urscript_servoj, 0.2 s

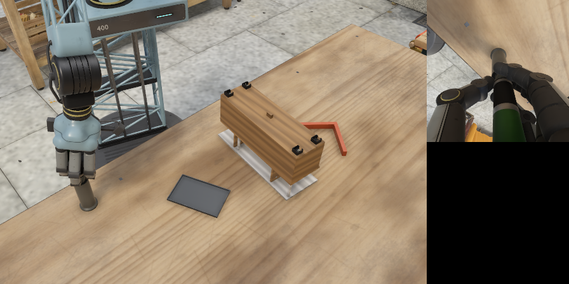R joints 22 36 7 112 -30 33 26, 644 -235 892, 0 -21 -98, 95 -30 6, 25, tips 0 -17 175, 30 1 174, 0 32 178, -30 -3 174. Torso joints 505. Base. Camera 1377 -184 1638, -65 28 -71, 39 92 0
servoj([0.3899, 0.6232, 0.1195, 1.9486, -0.5173, 0.5749, 0.4565])
rq_move(213)
set_thumb([0.000, -0.017, 0.175])
set_index([0.030, 0.001, 0.174])
set_middle([0.000, 0.032, 0.178])
set_ring([-0.030, -0.003, 0.174])
set_torso([0.505])
set_base([0.000, 0.000, 0.0000])

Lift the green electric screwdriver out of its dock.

servoj([0.3897, 0.6198, 0.1193, 1.9500, -0.5176, 0.5741, 0.4570])
rq_move(237)
set_thumb([0.000, -0.002, 0.169])
set_middle([0.000, 0.014, 0.173])
set_ring([-0.030, -0.003, 0.175])
set_base([0.000, 0.000, -0.0002])
